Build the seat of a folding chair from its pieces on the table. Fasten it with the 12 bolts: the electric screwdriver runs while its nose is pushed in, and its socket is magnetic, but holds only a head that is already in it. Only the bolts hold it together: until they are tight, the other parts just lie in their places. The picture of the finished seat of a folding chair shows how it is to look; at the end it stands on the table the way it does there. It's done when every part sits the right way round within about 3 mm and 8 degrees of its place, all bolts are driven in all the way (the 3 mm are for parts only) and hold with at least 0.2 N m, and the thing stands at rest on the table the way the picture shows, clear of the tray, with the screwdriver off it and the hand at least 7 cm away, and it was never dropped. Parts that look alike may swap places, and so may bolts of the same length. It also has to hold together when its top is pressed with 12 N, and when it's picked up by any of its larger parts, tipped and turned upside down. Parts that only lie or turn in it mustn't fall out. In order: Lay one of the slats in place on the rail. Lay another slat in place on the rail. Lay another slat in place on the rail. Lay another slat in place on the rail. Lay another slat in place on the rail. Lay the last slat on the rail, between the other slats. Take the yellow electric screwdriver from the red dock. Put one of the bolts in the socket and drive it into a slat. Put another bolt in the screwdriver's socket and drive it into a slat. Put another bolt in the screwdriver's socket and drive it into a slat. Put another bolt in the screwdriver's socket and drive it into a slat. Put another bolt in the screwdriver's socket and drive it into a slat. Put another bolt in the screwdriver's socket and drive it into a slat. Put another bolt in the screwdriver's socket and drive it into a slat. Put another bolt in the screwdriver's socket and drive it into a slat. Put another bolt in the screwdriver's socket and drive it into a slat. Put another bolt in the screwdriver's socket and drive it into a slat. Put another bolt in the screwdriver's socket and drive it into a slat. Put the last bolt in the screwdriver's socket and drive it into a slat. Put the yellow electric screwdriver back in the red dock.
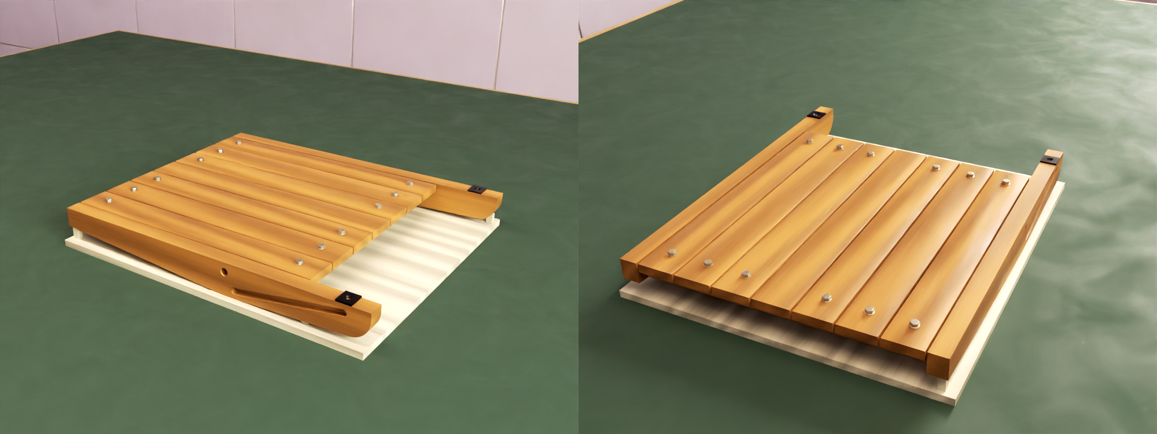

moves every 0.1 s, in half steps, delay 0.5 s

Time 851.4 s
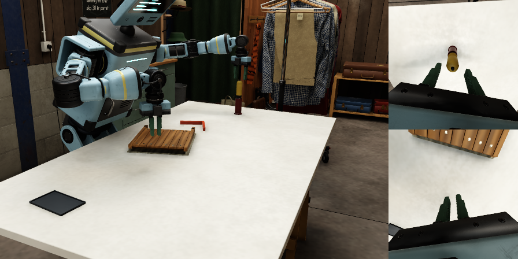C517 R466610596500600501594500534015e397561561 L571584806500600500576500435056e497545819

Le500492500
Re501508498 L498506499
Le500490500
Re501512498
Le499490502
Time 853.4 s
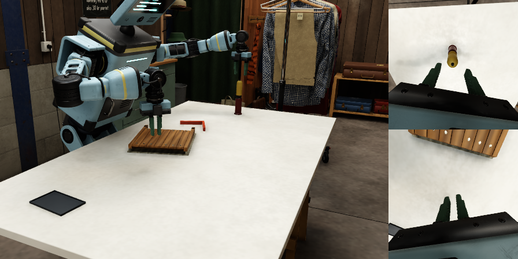C517 R466610596500600501594500534015e397560561 L571581806500600500576500435056e497545818

hold
hold
hold
hold
hold
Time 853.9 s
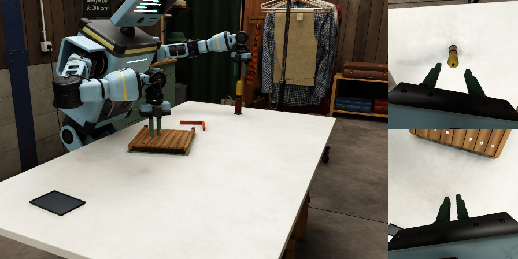C517 R466609596501600500594499534015e397560561 L571580806500600500576500435056e497544818

hold
hold
hold
hold
hold
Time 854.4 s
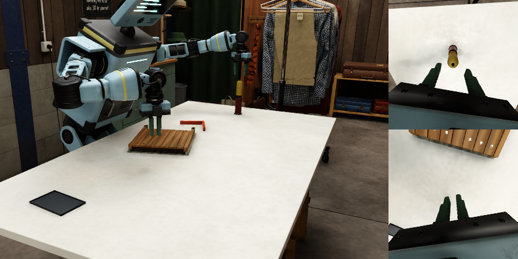C517 R466609596501600500594499534015e397561561 L571580806500600500576500435056e497545818

hold
hold
hold
hold
hold
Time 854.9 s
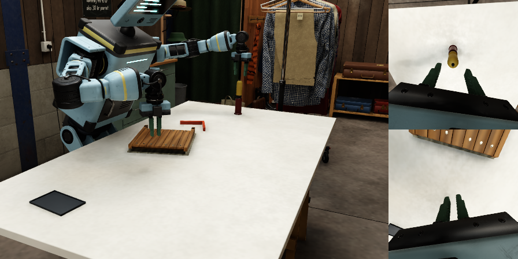C517 R466609596501600500594499534015e397561561 L571580806500600500576500435056e497545818

done
